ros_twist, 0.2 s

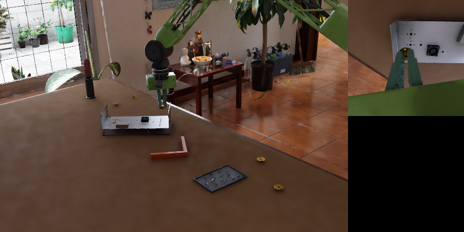R 957 88 96, 0 0 -100, 75 66 0, 9. Base. Camera 128 1420 725, 46 -79 -39, -87 -49 -4

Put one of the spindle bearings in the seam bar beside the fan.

twist: {linear: {x: 0.048, y: 0.004, z: -0.086}, angular: {x: 0.00, y: 0.03, z: -0.62}}
gripper: {position: 0.000}
cmd_vel: {linear: {x: 0.000, y: 0.000}, angular: {z: 0.00}}
